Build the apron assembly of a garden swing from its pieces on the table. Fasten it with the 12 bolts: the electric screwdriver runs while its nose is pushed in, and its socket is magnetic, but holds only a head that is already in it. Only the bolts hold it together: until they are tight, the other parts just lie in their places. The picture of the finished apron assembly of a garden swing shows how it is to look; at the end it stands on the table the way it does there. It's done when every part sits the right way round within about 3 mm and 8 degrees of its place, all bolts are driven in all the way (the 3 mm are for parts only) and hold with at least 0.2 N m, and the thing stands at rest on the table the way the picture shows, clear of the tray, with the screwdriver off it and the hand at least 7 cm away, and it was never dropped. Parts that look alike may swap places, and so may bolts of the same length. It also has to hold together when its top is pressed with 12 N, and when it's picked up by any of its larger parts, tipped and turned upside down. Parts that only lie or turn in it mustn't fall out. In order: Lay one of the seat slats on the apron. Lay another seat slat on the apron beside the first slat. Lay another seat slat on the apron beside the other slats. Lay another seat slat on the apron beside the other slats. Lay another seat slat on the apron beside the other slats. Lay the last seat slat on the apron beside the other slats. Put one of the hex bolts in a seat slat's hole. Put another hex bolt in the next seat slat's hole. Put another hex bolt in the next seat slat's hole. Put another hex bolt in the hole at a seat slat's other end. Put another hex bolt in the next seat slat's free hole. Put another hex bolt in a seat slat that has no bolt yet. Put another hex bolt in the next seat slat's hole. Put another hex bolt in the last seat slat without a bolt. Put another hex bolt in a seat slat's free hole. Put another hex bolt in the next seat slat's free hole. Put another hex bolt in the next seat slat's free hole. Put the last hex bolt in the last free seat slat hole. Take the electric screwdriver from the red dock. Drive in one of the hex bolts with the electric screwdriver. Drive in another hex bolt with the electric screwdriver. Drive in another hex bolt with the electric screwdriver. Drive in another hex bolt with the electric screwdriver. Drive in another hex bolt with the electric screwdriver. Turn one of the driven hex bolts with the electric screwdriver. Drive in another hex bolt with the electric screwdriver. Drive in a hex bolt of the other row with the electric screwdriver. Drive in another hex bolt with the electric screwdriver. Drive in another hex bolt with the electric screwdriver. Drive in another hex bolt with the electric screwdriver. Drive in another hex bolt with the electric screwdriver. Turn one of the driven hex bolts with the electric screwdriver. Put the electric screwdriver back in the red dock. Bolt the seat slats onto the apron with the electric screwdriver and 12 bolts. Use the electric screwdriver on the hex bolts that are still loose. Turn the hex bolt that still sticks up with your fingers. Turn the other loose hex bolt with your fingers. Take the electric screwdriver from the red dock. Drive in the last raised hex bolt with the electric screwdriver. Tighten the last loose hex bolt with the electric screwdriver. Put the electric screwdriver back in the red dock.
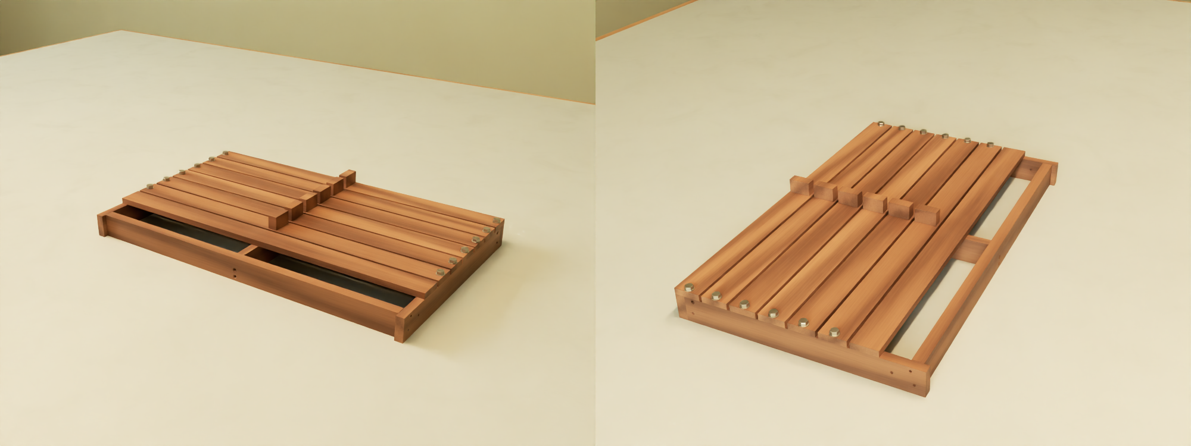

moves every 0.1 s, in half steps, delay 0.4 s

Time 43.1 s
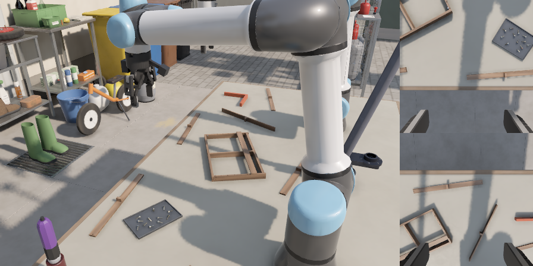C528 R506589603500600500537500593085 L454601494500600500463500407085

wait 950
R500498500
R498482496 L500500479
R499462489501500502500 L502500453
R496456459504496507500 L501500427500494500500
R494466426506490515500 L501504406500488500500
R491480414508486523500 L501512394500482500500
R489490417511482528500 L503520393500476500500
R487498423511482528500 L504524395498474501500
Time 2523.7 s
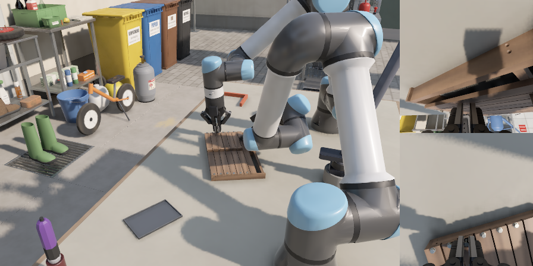C528 R516662564509599507598493480006 L541662546441568544440501420008

hold
hold
hold
hold
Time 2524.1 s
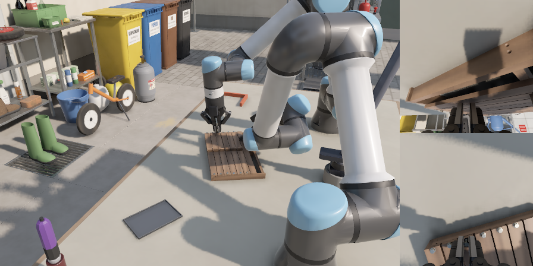C528 R516662564509599507598493480006 L541662546441568544440501420008

hold
hold
hold
hold
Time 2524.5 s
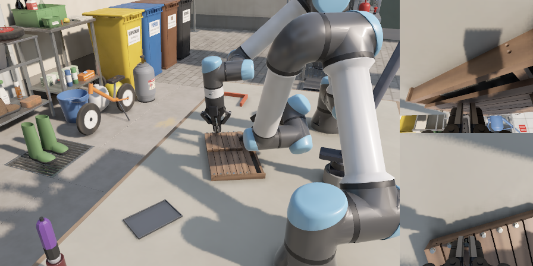C528 R516662564509599507598493480006 L541662546441568544440501420008

hold
hold
hold
hold
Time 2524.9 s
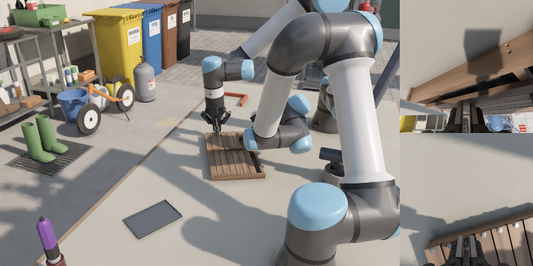C528 R516662564509599507598493480006 L541662546441568544440501420008

hold
hold
hold
hold
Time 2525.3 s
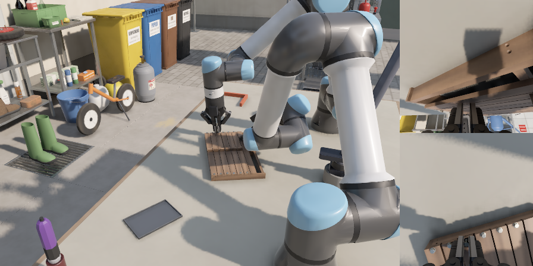C528 R516662564509599507598493480006 L541662546441568544440501420008

hold
hold
hold
hold
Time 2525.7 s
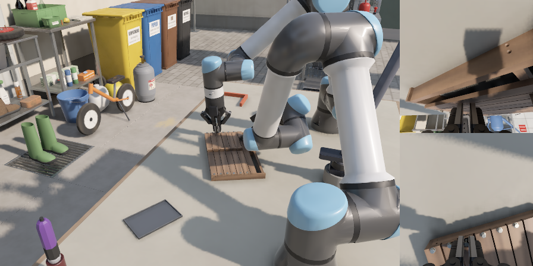C528 R516662564509599507598493480006 L541662546441568544440501420008

R503506501501502502500
R503506501501514502500
R501506502503528501500
R501506502503534501500
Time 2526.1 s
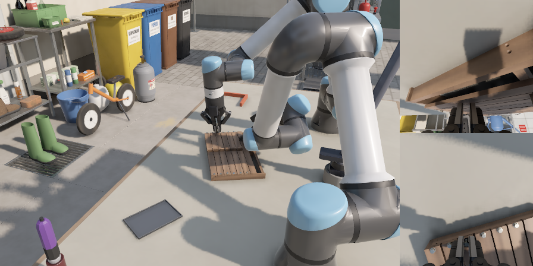C528 R516662564509599507598493480006 L541662546441568544440501420008

R501504502504536503500
R503504501504536503500
R503504501504536503500
R501504502503536501500
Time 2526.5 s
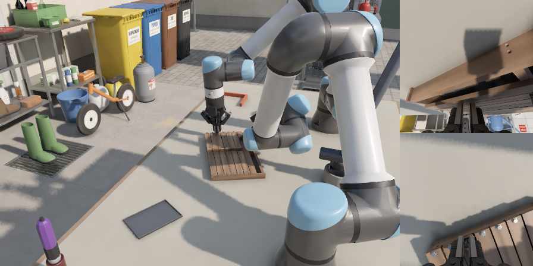C528 R516662564508599507593495464006 L541662546441568544440501420008

R501504502503536501500
R503504501504536503500
R503504501504536503500
R503504501503536501500
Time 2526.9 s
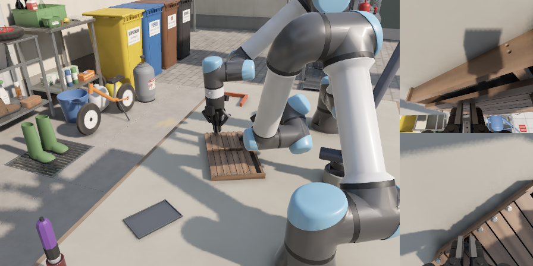C528 R516662564508599507580497441006 L541662546441568544440501420008

R503504501503536501500
R503504501504536503500
R503504501505536502500
R503504501504536500500
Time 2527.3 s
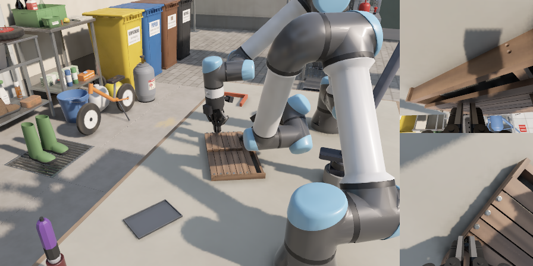C528 R516662564508599507562500421006 L541662546441568544440501420008

R503504501503534501500
R503504501501522502500
R503504501500510500500
hold
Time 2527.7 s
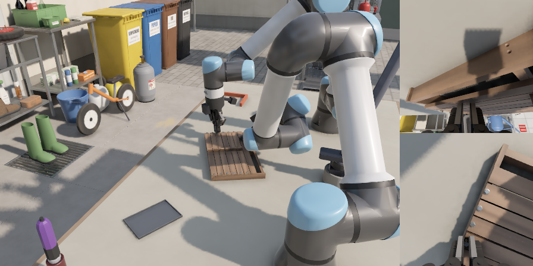C528 R516662564508599508539504408006 L541662546441568544440501420008

hold
hold
hold
hold
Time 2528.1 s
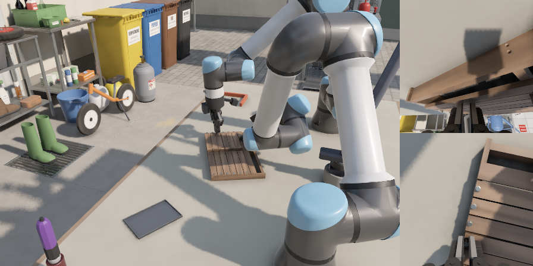C528 R516662564508599507529504404006 L541662546441568544440501420008

hold
hold
hold
hold
